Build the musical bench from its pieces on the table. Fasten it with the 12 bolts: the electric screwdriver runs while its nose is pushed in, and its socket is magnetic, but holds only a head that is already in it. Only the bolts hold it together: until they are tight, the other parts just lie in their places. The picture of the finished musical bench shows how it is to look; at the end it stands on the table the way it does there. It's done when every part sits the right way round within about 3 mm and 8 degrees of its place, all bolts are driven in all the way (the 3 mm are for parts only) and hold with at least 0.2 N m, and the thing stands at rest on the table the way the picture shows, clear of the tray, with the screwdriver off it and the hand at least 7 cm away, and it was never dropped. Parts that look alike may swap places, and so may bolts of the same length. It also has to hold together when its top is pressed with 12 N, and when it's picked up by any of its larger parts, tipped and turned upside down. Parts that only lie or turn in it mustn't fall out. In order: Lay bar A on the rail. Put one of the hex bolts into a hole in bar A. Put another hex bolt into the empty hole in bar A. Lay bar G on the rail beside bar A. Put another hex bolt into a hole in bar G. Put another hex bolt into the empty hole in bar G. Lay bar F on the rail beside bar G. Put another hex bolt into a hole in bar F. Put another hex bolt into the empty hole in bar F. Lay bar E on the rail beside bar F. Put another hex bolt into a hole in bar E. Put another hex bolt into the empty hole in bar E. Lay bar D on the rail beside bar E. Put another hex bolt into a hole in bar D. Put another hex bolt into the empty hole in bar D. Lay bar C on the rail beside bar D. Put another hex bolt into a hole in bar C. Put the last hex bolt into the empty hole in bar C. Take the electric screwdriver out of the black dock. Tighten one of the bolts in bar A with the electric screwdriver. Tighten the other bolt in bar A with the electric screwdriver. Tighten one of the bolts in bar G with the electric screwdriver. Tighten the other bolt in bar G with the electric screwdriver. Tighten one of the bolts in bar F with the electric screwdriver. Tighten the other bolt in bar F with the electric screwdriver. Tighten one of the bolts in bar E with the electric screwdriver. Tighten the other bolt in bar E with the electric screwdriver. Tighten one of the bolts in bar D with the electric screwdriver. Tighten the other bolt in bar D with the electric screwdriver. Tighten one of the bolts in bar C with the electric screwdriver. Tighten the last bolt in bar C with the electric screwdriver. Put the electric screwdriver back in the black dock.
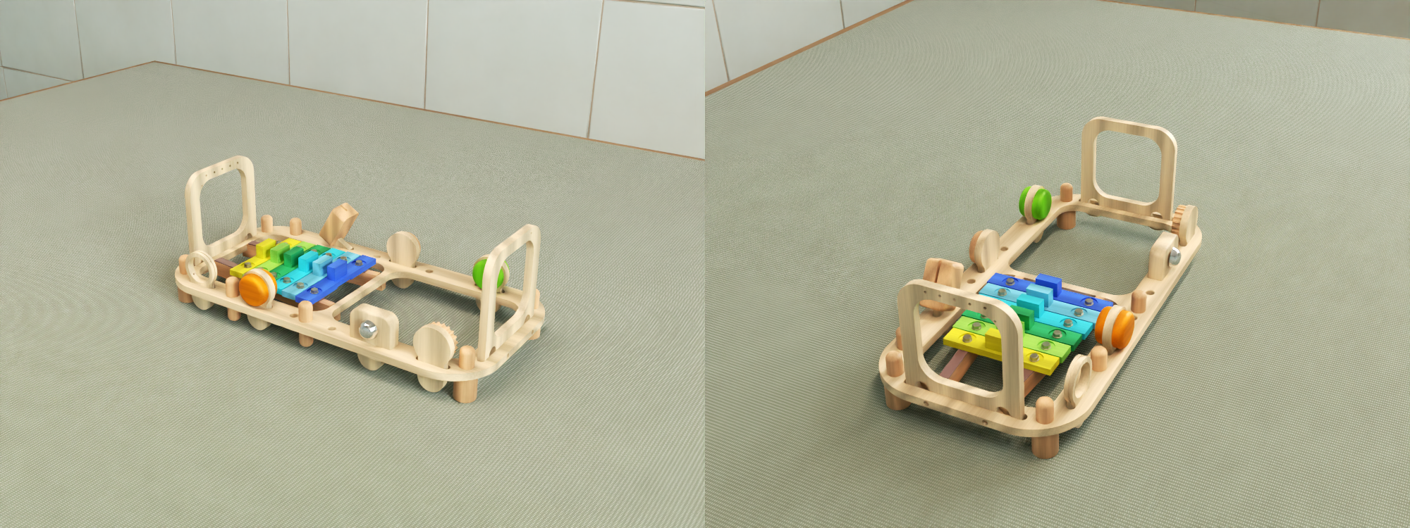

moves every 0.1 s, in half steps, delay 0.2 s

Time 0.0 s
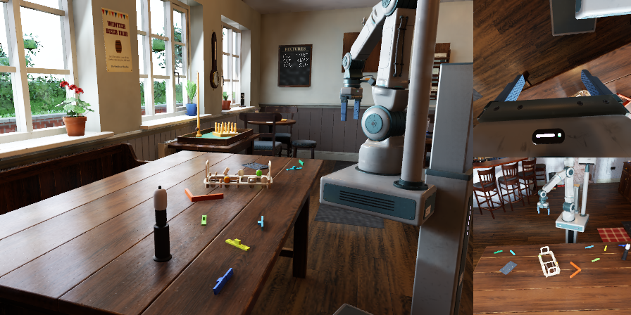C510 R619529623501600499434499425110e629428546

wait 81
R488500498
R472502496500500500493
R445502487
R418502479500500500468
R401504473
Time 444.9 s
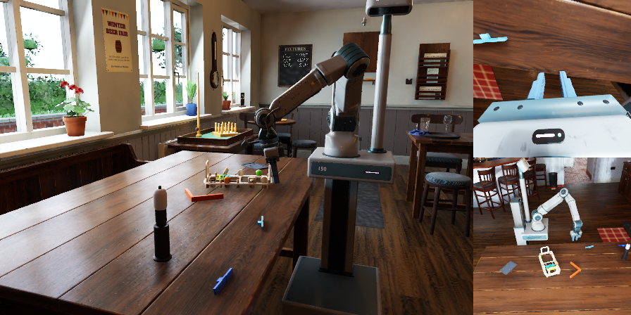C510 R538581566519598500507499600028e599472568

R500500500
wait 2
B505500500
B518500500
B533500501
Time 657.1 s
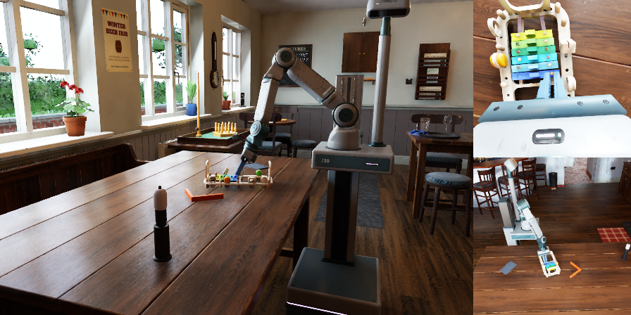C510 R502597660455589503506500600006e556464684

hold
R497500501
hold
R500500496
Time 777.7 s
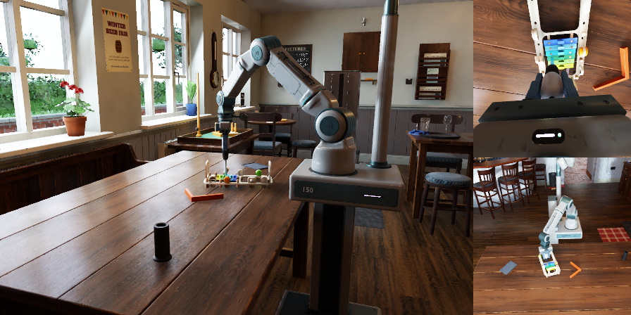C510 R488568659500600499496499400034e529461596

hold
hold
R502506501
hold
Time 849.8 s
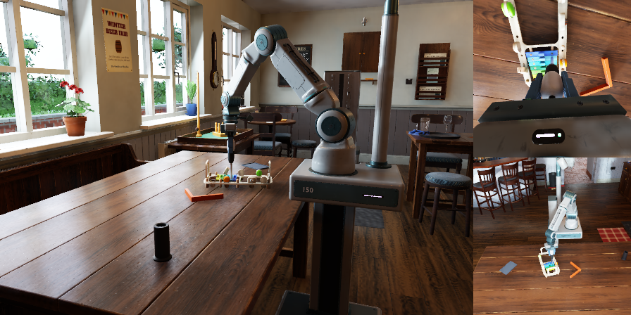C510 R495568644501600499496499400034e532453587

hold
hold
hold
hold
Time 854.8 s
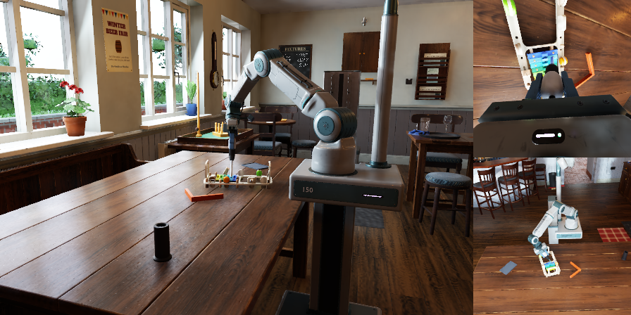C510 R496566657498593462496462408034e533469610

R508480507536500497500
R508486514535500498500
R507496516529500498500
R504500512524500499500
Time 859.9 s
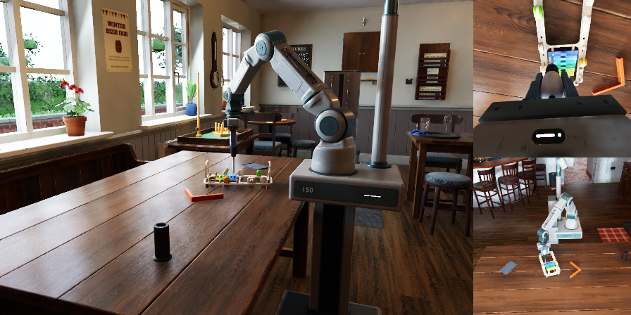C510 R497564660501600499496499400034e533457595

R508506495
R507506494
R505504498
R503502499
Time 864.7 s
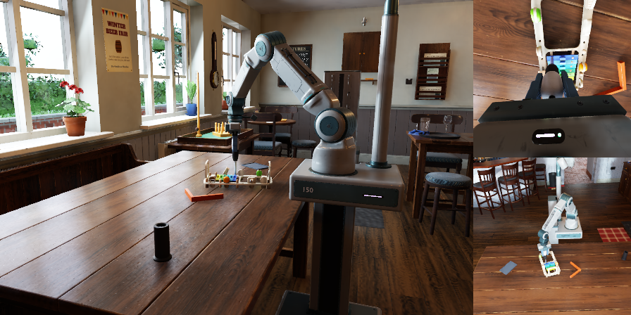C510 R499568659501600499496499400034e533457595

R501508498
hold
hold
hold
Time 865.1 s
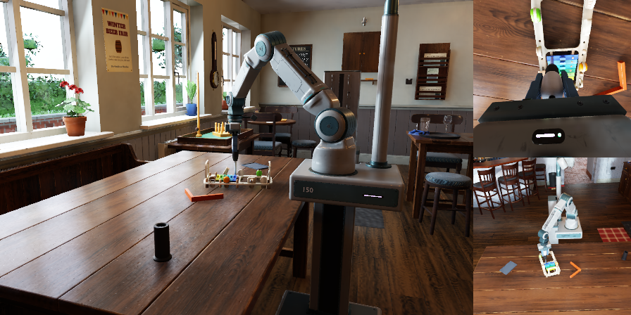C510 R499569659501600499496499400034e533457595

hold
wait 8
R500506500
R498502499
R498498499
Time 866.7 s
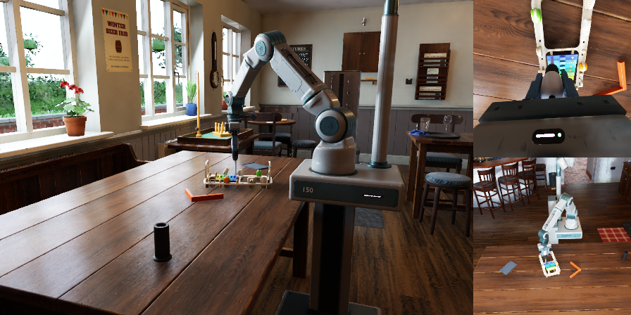C510 R499568658502600502496502400034e532456593

R498504467530500499500
R499506463533500498500
R497510463535500498500
R498508467529500498500
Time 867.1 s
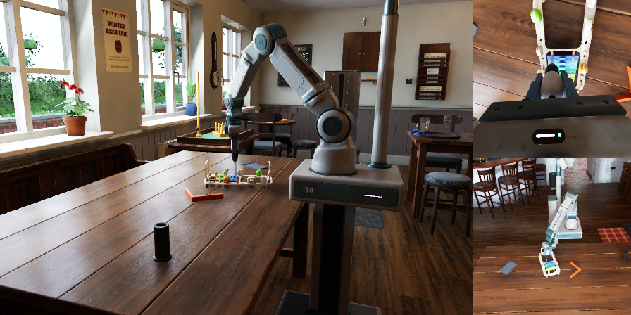C510 R499569652503597525496525403034e529452579

R497504475518500498500
R499500487511500500500
R501494492
R501486498496500499500
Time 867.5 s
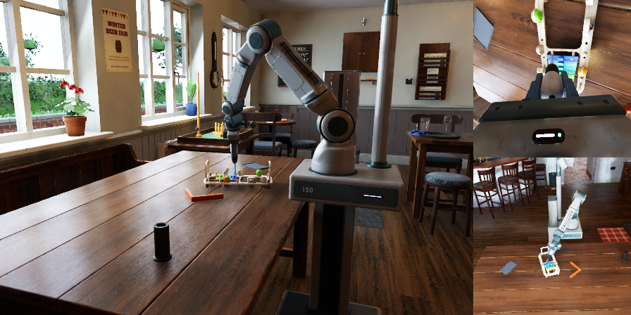C510 R498570647504591541496541409034e524453566

R499478504487500499500
R498476506480500501500
R497474503471500502500
R495476496464500503500
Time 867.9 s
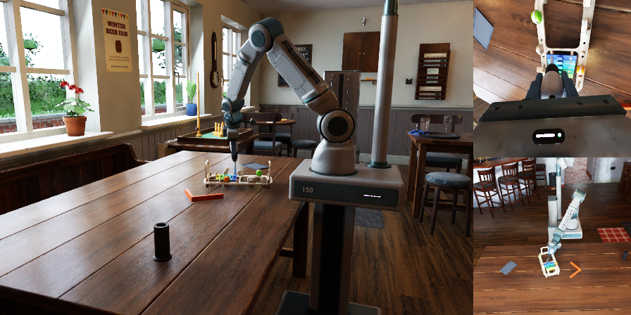C510 R498567647504593536496536407034e526451567

R494482489464500503500
R492492486467500502500
R491500486473500503500
R494504489480500503500
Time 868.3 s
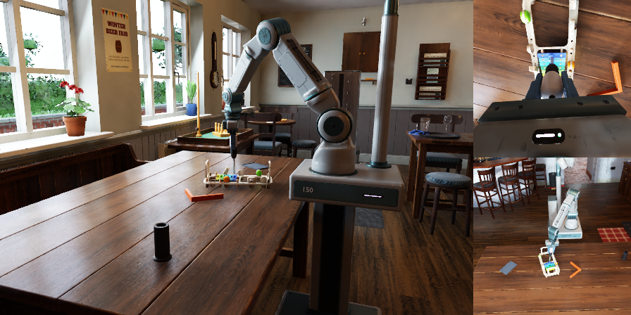C510 R497563645502600509496509401034e534449580

R497506492489500502500
R500504496496500500500
hold
hold
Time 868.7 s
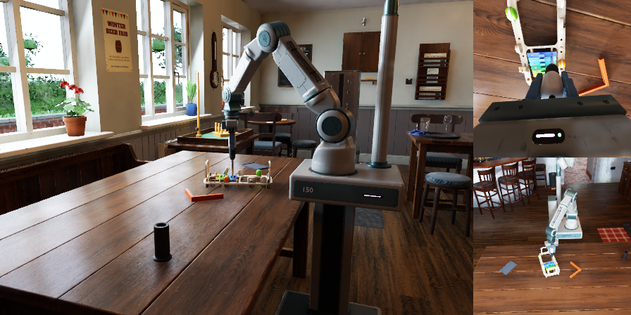C510 R496564643501600499496499400034e534450584

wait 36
R502500501
R506502502
R509504504
R510504502
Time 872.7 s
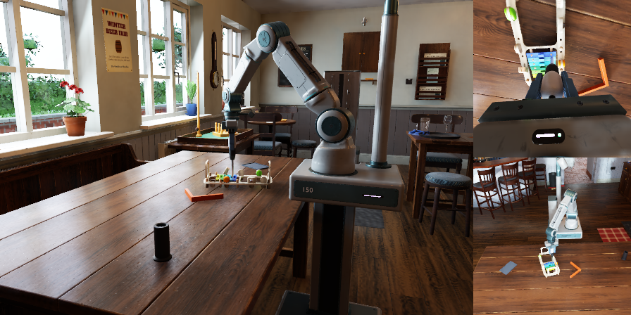C510 R496564643501600499496499400034e534451584

R508502501
R506502500
R504502501
R502504501
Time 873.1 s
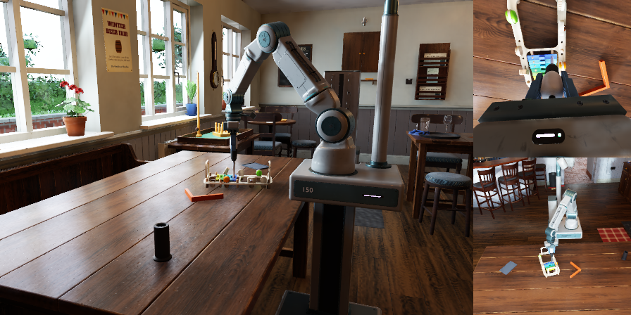C510 R498565644501600499496499400034e534451585

hold
R501502498
R501504498
hold
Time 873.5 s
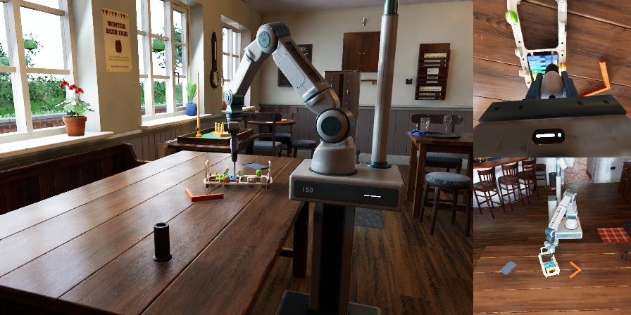C510 R498566644501600499496499400034e534451585

R503506499
R503508499
hold
R502508501
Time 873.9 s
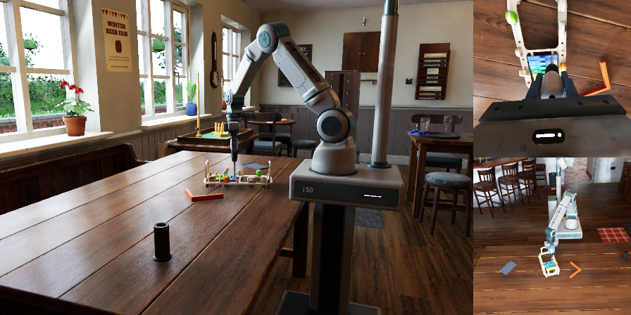C510 R498566644501600499496499400034e534451585

R502508501
R502508501
R501508503
hold
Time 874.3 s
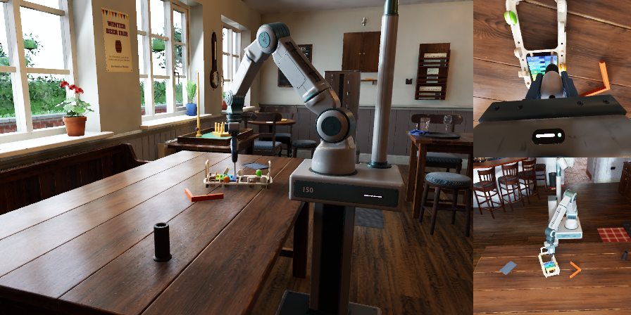C510 R499567644501600498496498400034e534451586

R502506501
hold
hold
R502506501
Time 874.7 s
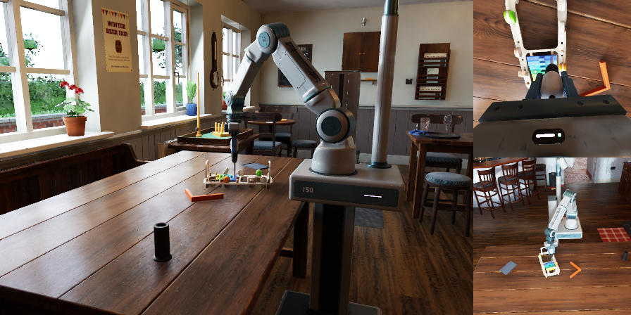C510 R498567644500600499496499400034e534451586

hold
hold
hold
R502506501
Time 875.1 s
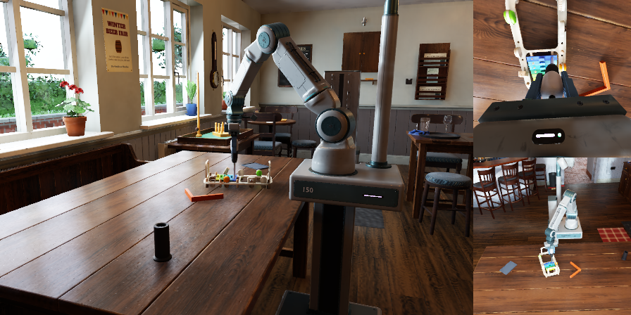C510 R498567644501600499496499400034e534451586

hold
R502508501
hold
R502508501
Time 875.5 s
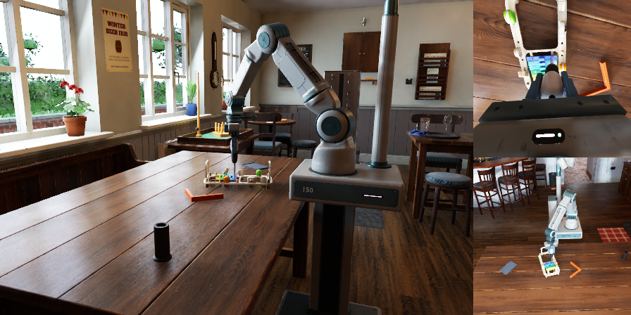C510 R498567644500600499496499400034e534451586

R504508500
hold
hold
hold
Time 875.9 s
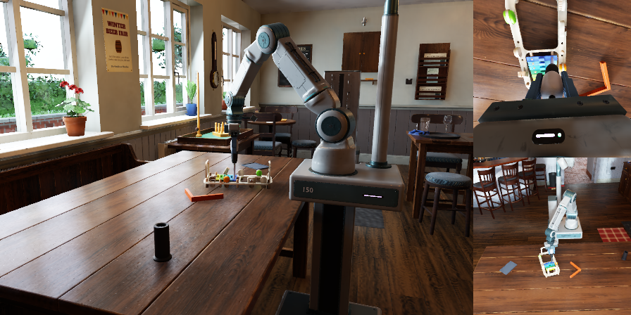C510 R499568644500600499496499400034e534451586

R503508499
R503510499
hold
hold
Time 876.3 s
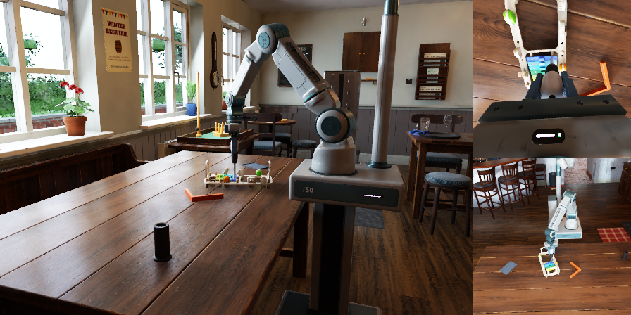C510 R499568644500600499496499400034e534451586

hold
hold
hold
hold
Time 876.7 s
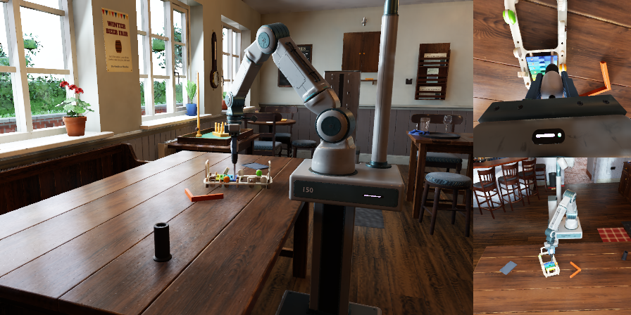C510 R499568644500600499496499400034e534452586

R501508498
hold
hold
hold
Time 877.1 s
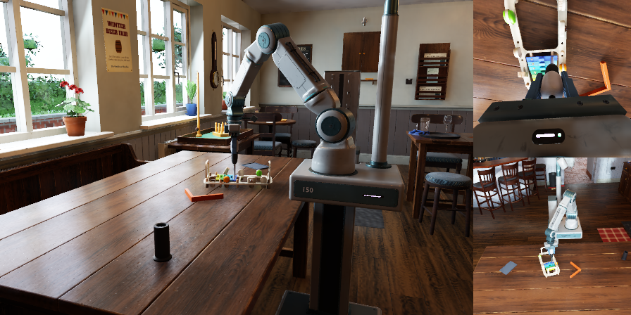C510 R499568644500600499496499400034e534452586

hold
R502508501
hold
hold
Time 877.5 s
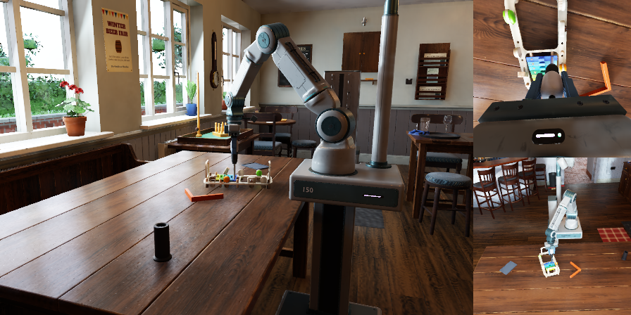C510 R498568643500600499496499400034e534452586

hold
hold
hold
R502508501
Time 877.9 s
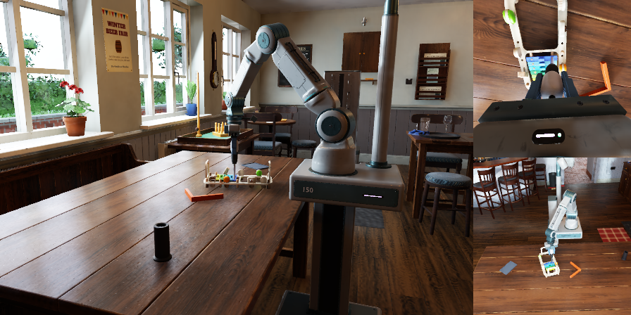C510 R498569644500600499496499400034e534452586

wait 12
R500504500
R498500499
R497498501499500497500
R499498504496500499500
R500500511489500502500
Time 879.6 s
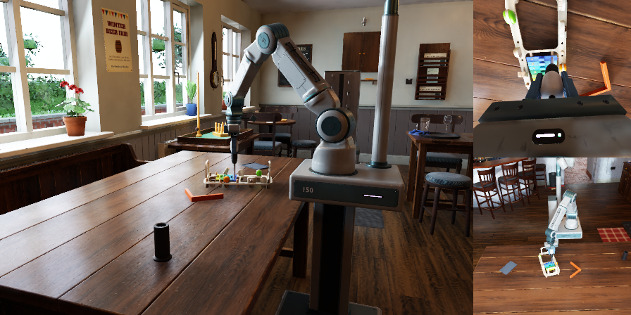C510 R498568644502600499496499400034e533452586

R502500518481500504500
R502502529473500503500
R503502537467500502500
R504506540464502503500
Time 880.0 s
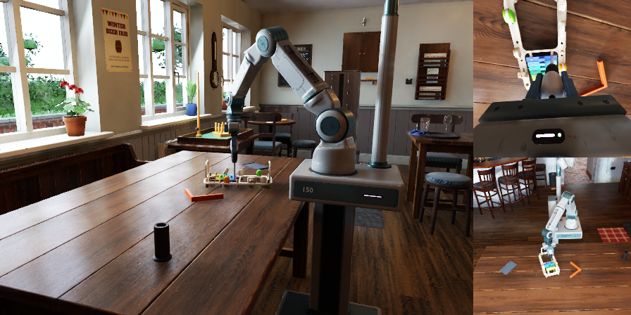C510 R498568646500599488496488401034e533454590

R505510538466502504500
R504510529474500501500
R503506520485500501500
R500498511493500502500
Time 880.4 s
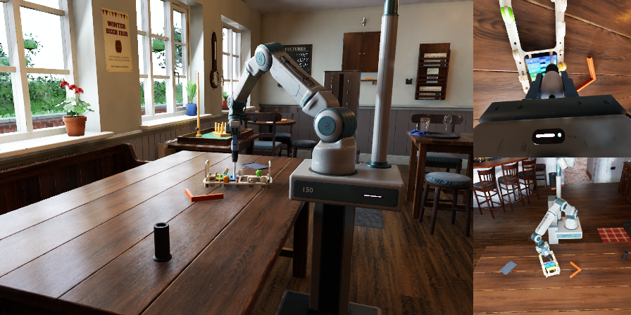C510 R499569655498592460496460408034e533468610

R502490505
R501480498504500500500
R499472491513500499500
R496464481525500497500
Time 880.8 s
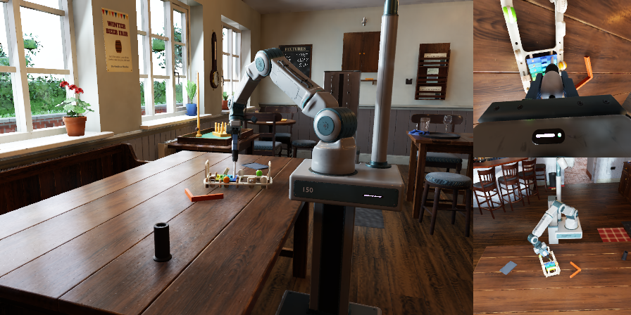C510 R499568656498591458496458409034e534469611

R497458475533500498500
R497452475535500498500
R499450480536500497500
R499456487529500496500
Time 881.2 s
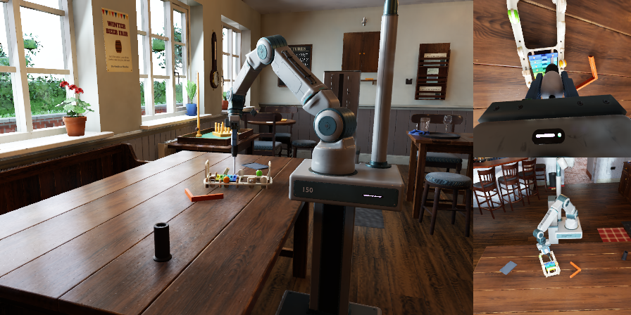C510 R499561652499597476496476403034e535460601

R498466489524500499500
R500480494516500498500
R501492498509500499500
R500498500
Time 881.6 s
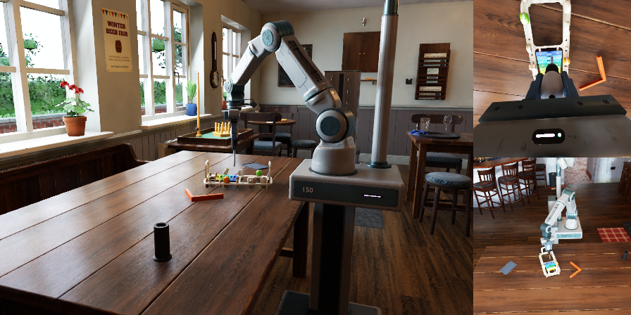C510 R498553650501600497495497400034e538449587

hold
hold
hold
hold
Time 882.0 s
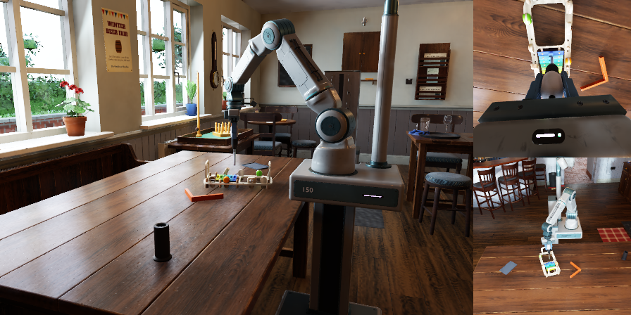C510 R499553650501600499495499400034e538448585

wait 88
R501496498
R499486491
R496474481
R489466455
R481466428
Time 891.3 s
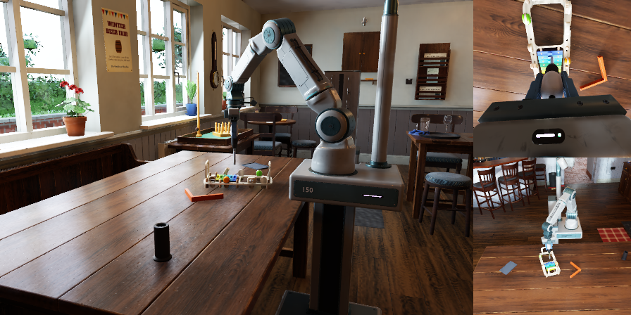C510 R498551649501600499495499400034e539448584

R476468407
R475472398
R475478398
R476484401
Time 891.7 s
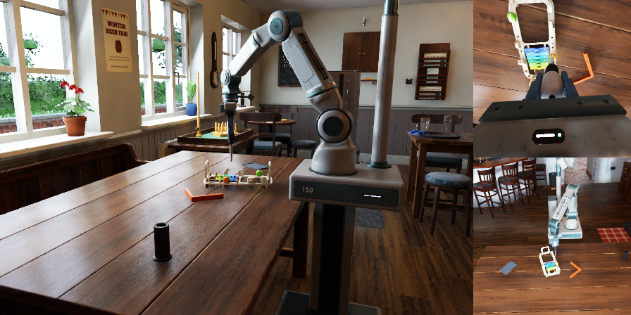C510 R494544633501600499495499400034e543442575

R479488400
R477488399
R473488397
R471490397
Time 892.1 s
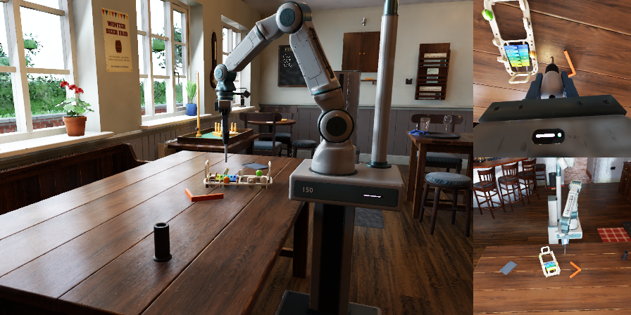C510 R489541611501600499495499400034e549438565

R472494395
R475496394
R474494396
R475492398
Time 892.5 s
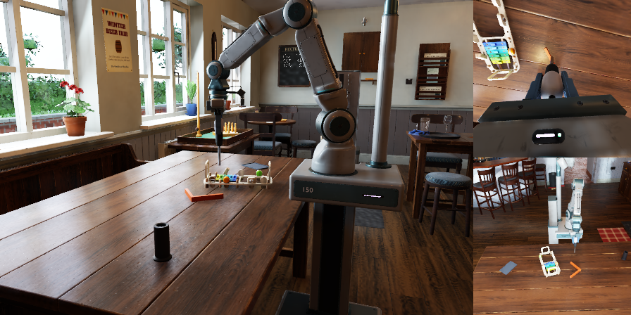C510 R483540589501600499495499400034e553436558

R475492398
R473494397
R472494399
R472492399
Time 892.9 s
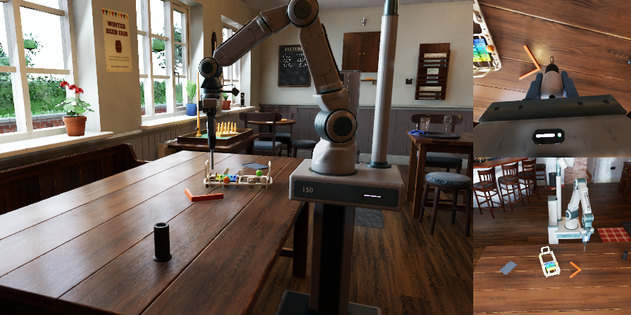C510 R478539567501600499495499400034e554435552

R474494400
R475498398
R477500399
R476500401
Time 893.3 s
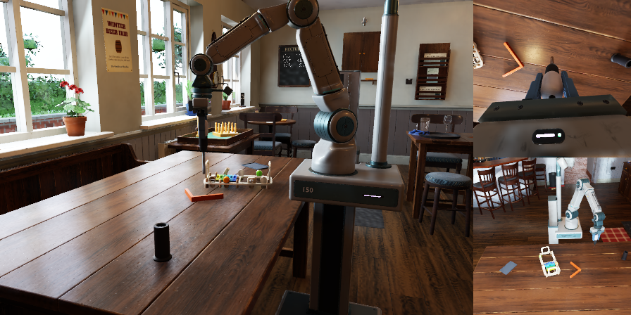C510 R471538543501600499495499400034e550437544

R477500399
R475498398
R476500396
R478502397
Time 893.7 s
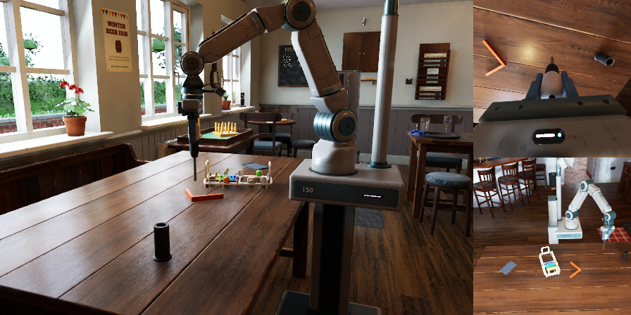C510 R467538524501600499495499400034e546439539

R477502399
R475502398
R475506398
R475510398
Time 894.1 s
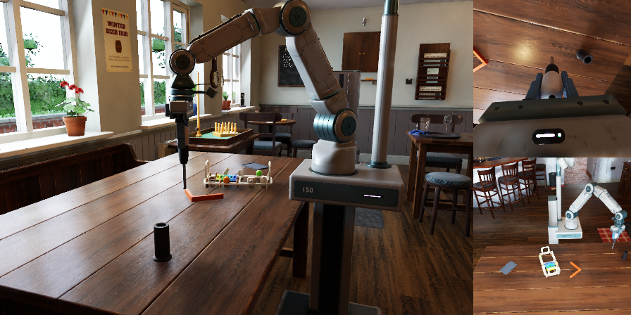C510 R461539499501600499495499400034e539446527

R475514404
R476516412
R480518430
R485520449
